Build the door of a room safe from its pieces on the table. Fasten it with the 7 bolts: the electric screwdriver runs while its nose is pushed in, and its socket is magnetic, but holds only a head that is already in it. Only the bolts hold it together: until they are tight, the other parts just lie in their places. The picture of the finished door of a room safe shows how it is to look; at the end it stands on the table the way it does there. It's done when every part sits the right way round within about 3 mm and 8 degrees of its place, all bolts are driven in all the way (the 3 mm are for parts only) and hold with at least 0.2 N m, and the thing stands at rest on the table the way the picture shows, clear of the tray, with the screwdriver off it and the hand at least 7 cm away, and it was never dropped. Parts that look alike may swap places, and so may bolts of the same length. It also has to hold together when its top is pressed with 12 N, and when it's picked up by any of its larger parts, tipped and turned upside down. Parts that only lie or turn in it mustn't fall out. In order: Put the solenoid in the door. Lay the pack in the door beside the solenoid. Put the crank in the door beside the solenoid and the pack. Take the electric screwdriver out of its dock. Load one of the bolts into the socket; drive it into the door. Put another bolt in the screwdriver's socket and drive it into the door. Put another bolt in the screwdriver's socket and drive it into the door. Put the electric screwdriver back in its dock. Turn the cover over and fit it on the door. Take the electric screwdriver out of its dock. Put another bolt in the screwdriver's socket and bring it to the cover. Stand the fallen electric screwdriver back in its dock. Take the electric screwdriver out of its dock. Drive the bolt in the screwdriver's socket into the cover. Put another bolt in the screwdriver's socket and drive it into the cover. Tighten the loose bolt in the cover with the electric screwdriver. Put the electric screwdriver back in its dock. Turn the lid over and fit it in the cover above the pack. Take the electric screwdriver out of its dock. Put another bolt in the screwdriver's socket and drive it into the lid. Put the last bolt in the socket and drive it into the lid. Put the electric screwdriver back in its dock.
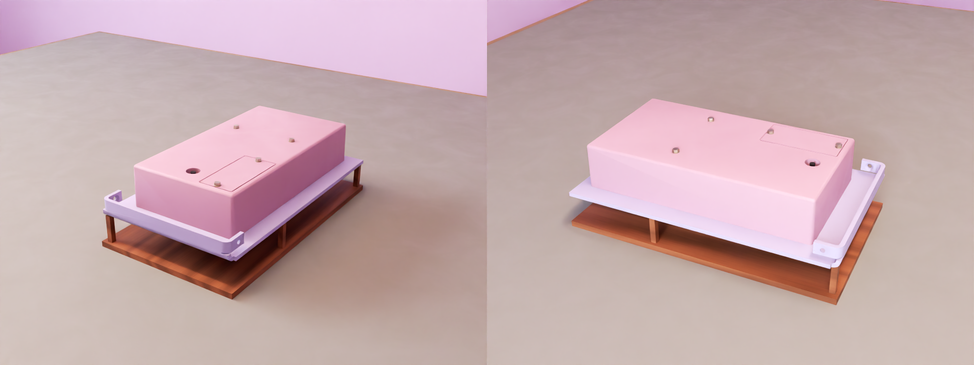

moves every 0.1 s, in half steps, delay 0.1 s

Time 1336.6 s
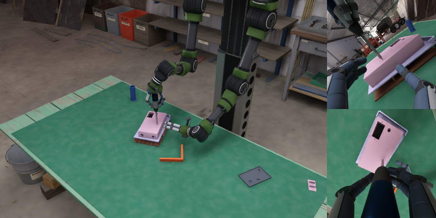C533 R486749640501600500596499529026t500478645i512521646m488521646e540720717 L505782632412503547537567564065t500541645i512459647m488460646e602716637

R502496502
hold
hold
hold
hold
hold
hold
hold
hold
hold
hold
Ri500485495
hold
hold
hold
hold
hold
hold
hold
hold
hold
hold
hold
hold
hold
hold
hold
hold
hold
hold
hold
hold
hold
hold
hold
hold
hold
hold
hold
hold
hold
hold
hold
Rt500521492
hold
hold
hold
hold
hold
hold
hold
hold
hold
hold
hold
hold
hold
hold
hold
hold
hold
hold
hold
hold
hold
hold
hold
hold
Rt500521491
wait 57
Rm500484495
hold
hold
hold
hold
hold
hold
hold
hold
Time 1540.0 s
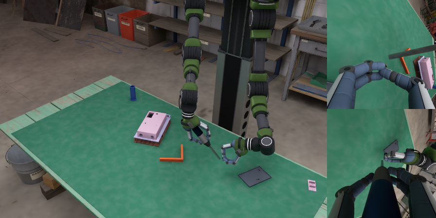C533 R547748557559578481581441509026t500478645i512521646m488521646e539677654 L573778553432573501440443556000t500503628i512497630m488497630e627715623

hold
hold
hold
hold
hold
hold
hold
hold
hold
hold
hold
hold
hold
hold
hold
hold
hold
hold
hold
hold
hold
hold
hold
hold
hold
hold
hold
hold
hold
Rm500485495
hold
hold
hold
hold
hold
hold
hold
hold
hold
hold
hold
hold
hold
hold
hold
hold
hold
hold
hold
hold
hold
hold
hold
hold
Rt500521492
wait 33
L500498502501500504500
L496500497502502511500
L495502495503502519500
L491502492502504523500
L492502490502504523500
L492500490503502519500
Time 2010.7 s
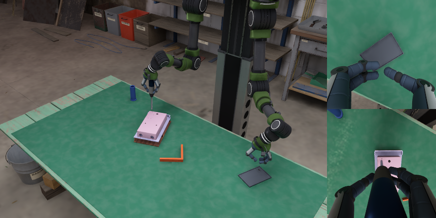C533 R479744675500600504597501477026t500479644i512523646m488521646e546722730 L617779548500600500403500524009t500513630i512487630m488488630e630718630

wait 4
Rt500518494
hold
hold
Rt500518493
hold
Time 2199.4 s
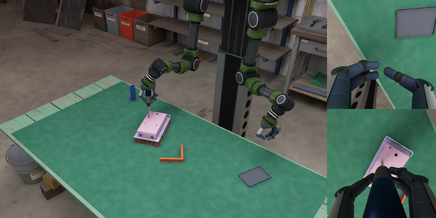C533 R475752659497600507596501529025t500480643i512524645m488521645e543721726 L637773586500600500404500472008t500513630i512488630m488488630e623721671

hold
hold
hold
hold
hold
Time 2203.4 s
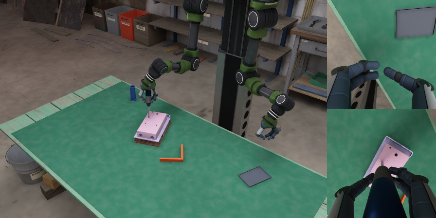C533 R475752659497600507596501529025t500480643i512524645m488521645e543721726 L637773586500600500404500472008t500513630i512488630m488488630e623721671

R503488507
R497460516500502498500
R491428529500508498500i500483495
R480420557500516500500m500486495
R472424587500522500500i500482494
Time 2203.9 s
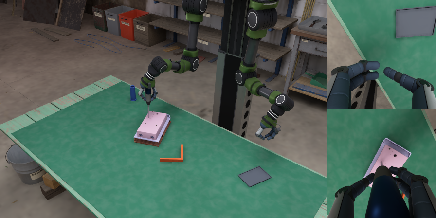C533 R474746661498600507596500527026t500480643i512524646m488521646e542721725 L636773585500600501404500472008t500513630i512488630m488488630e623721671

R464446613500526500500
R457464626500526500500
R454478632500528500500
R452484632500528500500
R453488630500528500500
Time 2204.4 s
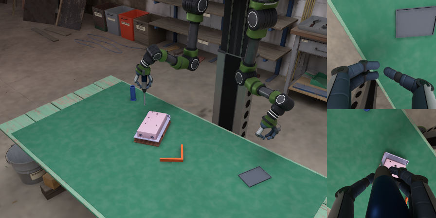C533 R465737685499600506600500508026t500480643i512524646m488521646e543722729 L636773586500600500404500472008t500513630i512488630m488488630e623721671

R455490630500528500500
R454492632500528500500
R454492634500528502500
R454492634500528502500
R452494634502528502500
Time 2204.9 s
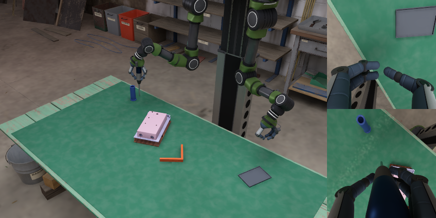C533 R457736708501600505600500491026t500480643i512524646m488521646e544722732 L636773586500600500404500472008t500513630i512488630m488488630e623721671

R452494632502528500500
R454496632502528500500
R457498630500528500500
R457498628500526500500
R461504617500524502500m500485495
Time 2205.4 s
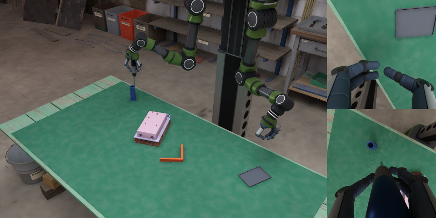C533 R446735736502600504596499471025t500480643i512524646m488521646e538721733 L636773586500600500404500472008t500513630i512488630m488488630e623721671

R464508601502522502500
R475518573502516500500
R486524544502510500500
R497522520
R501514506
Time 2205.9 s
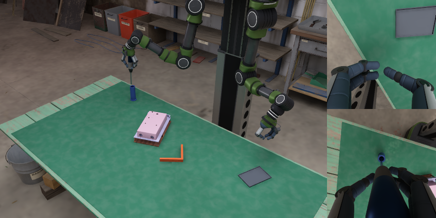C533 R441739750503600504592499461025t500480643i512524646m488521646e534721735 L636773586500600500404500472008t500513630i512488630m488488630e623721671

hold
hold
hold
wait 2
Rt500517494
hold
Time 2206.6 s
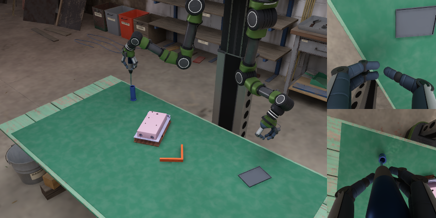C533 R441740750502600505592500461025t500480644i512524646m488521646e534721734 L636773586500600500404500472008t500513630i512488630m488488630e623721671

hold
hold
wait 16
R504498501
R508508503
R511522504
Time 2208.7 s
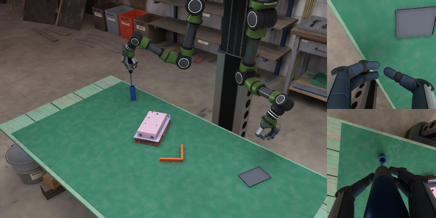C533 R441740750502600505592500461026t500480644i512524646m488521646e534721734 L636773586500600500404500472008t500513630i512488630m488488630e623721671

R509546506
R505564505
R504578503
R504584501
R504584501
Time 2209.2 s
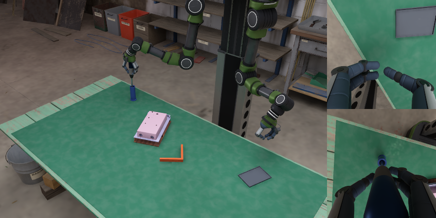C533 R442753751503600505592500461025t500480644i512524646m488521646e539721734 L636773586500600500404500472008t500513630i512488630m488488630e623721671

R504582501m500486495
R506570501
R506558503
R504542501
R504528501
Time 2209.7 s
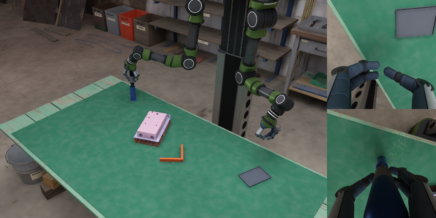C533 R442767751502600505592500461025t500480644i512524646m488521646e543722734 L636773586500600500404500472008t500513630i512488630m488488630e623721671

R502514500
hold
hold
hold
hold
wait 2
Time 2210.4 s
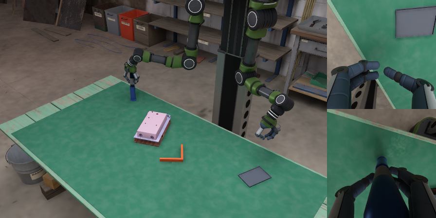C533 R442769751502600505592500461025t500480644i512524646m488521646e543722734 L636773586500600500404500472008t500513630i512488630m488488630e623721671

hold
hold
hold
hold
hold
hold
hold
hold
hold
hold
hold
hold
hold
hold
hold
hold
hold
hold
hold
hold
hold
Ri500482493
hold
hold
Ri500482494
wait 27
R502498500
R502500500
R502504500t500512496i500488496m500491497
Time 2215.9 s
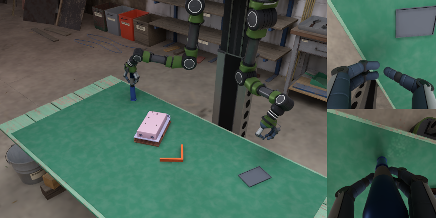C533 R442769751502600505592500461025t500480644i512524646m488520646e543722734 L636773586500600500404500472008t500513630i512488630m488488630e623721671

Rt500503499i500497499m500498499
Rt500499500i500501500m500501500
Rt500498500i500502500m500502500
Rt500497500i500503500m500504500
Rt500495500i500505500m500507500
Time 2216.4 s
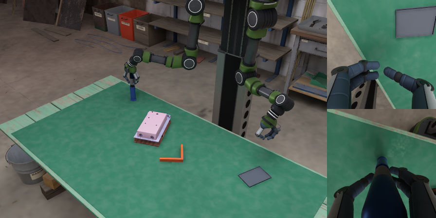C533 R442770751502600505592500461031t500476644i512526646m488523646e543722734 L636773586500600500404500472008t500513630i512488630m488488630e623721671

Rt500484500i500513500m500515500
R502500502t500483501i500513500m500516501
hold
hold
hold
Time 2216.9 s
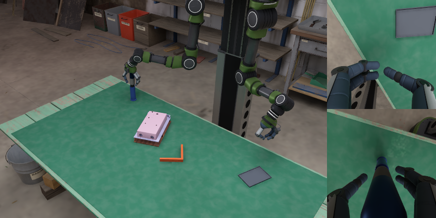C533 R442770751502600505592500461065t500458645i512540646m488541647e543722734 L636773586500600500404500472008t500513630i512488630m488488630e623721671

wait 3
R502494500
R502474500
R502450500
R500420500
R500398500
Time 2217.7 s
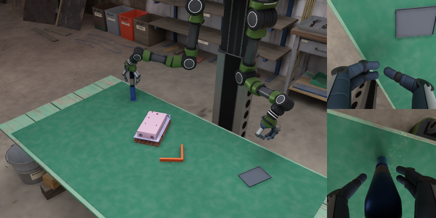C533 R442764751502600505592500461065t500458645i512540646m488541647e542722734 L636773586500600500404500472008t500513630i512488630m488488630e623721671

R502380500
R504376501
R504384501
R502400498
R502422498
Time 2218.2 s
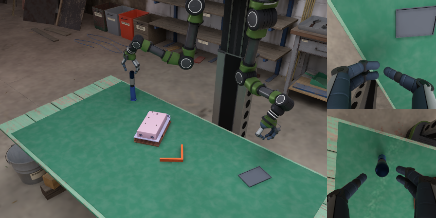C533 R442742751502600505592500461065t500458645i512540646m488541647e536721734 L636773586500600500404500472008t500513630i512488630m488488630e623721671

R502444498
R502468500
hold
hold
hold
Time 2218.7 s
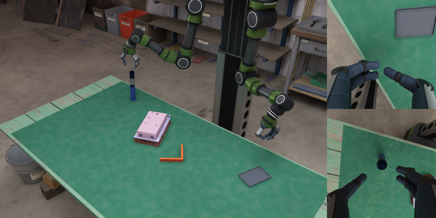C533 R442735750502600505592500461065t500458645i512540646m488541647e533721735 L636773586500600500404500472008t500513630i512488630m488488630e623721671

hold
hold
hold
hold
hold
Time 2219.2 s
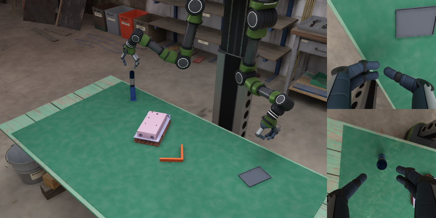C533 R442735750502600505592500461065t500458645i512540646m488541647e533721735 L636773586500600500404500472008t500513630i512488630m488488630e623721671

hold
hold
hold
hold
hold
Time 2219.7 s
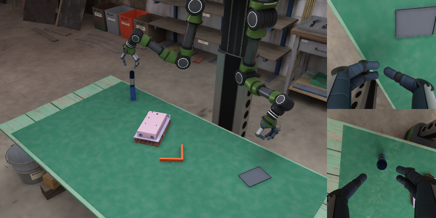C533 R442735750502600505592500461065t500458645i512540646m488541647e533721735 L636773586500600500404500472008t500513630i512488630m488488630e623721671

done
